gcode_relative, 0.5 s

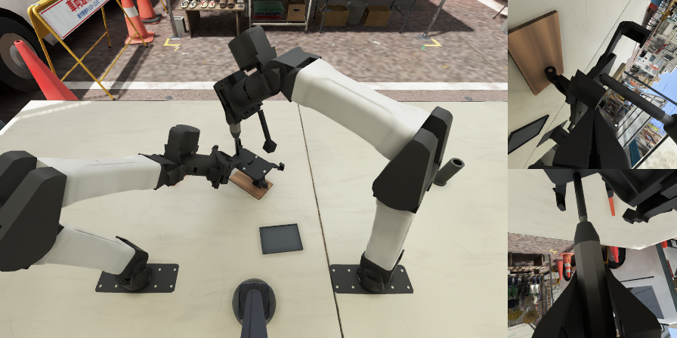R 398 55 244, 52 55 -65, -72 69 0, 30. L 362 51 114, 25 -87 -43, 37 -33 87, 0. Camera -85 0 639, 62 0 -78, 0 -100 0

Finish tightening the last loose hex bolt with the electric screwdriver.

T1 G91 G1 X-0.7 Y-0.4 Z-0.4 A0.2 B-0.2 C0.0 S20.1
T2 G91 G1 X0.0 Y0.0 Z-0.4 A-0.1 B0.1 C-0.1 S0.0
